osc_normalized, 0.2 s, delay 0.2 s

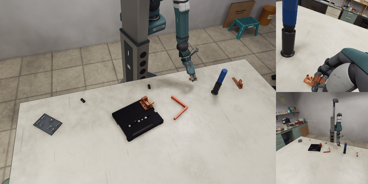R 38 -552 63, 32 -19 -93, -54 -84 -1, 10, tips 15 35 124, 24 60 125, 6 59 125. Base. Camera -814 -1145 1047, 36 54 -76, 84 -55 0

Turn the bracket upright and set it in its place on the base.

[0.003, -0.002, 0.100, 0.000, 0.000, 0.000, 1.00, 0.000, 0.000, 0.000, 0.000, 0.000, 0.000, 0.000, 0.000, 0.000, 0.000, 0.000, 0.000]
